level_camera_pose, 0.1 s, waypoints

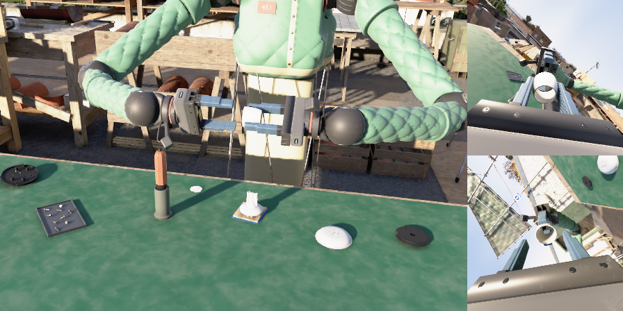R 0 353 976, 98 0 -18, 9 87 49, 69. L 51 353 968, -98 0 19, 16 -50 85, 45. Base. Camera 668, 1 42 91, 100 -3 0
R500588494598500482509587549069 L513588492402500519516450585045 B500500500

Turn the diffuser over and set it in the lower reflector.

R506588493 L513588492402500519516450585036 B500499500
